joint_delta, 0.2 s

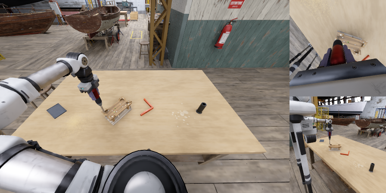R joints -85 112 93 97 68 85 -91, 663 299 259, -1 0 -100, 99 -15 -1, 36. Torso joints 648. Base. Head 0 46. Camera 250 0 681, 69 0 -72, 0 -100 0

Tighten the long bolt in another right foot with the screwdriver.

R502508509499492493504464 T499 B500500500
